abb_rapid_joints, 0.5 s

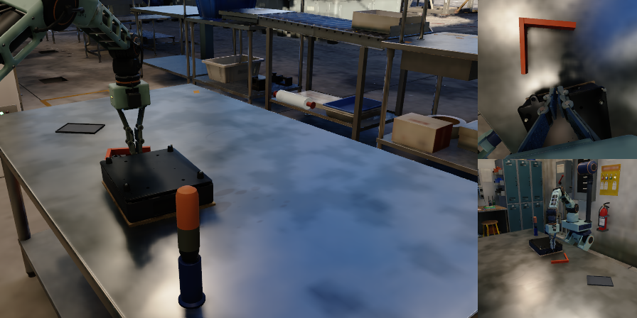R joints -21 53 24 68 -22 63 -36, 549 350 77, 1 -1 -100, 99 -14 1, 4. Torso joints 282. Base. Camera 83 -780 532, 54 75 -38, 81 -59 -1
MoveAbsJ [-21.3,53.2,23.9,67.8,-21.7,63.0,-35.6], vmax, fine, tool0;
g_MoveTo 4.4;
Set_torso [281.7];
Set_base [0.0,0.0,0.0];

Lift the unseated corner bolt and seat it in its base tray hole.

MoveAbsJ [-21.0,53.1,23.9,68.2,-21.7,62.8,-35.7], vmax, fine, tool0;
g_MoveTo 0.0;
Set_base [0.0,-0.1,0.0];
